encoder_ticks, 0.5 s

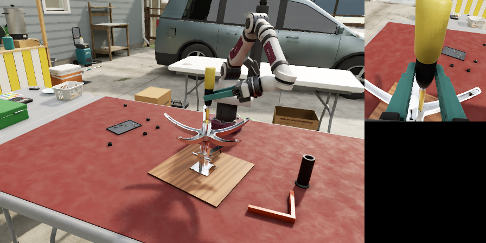R joints -32 37 90 -99 122 -88, 394 5 284, 5 -94 -34, -100 -6 0, 29. Camera 1217 218 557, -86 -32 -40, -36 93 3
1689,2472,3070,916,3441,1048,29

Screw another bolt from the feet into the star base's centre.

1690,2479,3072,921,3434,1059,0
